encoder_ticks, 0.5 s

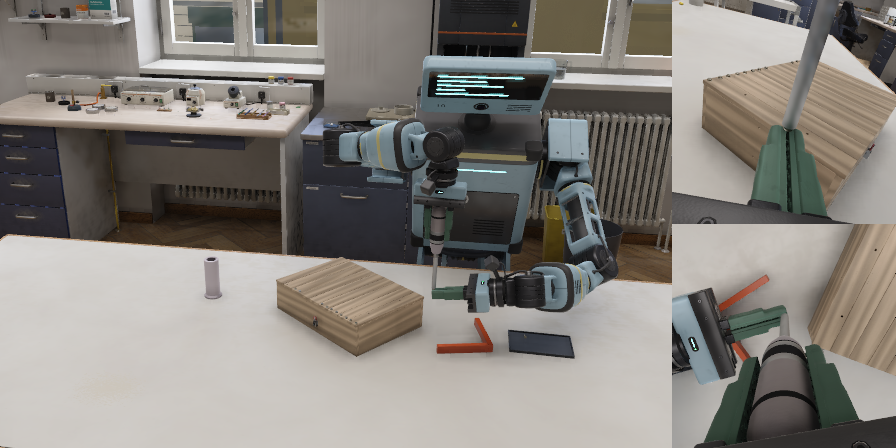R joints 136 19 -86 79 -78 101 66, 558 -83 1041, 3 -1 -100, -9 -100 0, 32. L joints 79 14 -48 75 -66 58 -70, 559 -75 892, -8 -98 -16, -100 8 1, 0. Torso joints 360. Base. Camera 2054 -68 1643, -92 -15 -37, -17 99 1
3598,2262,1066,2942,1155,3196,2801,32,2941,2208,1500,2902,1294,2706,1252,0,360,0,0,2048

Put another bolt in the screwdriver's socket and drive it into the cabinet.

3590,2266,1063,2952,1150,3186,2807,0,2940,2207,1502,2903,1297,2706,1250,0,361,0,0,2048
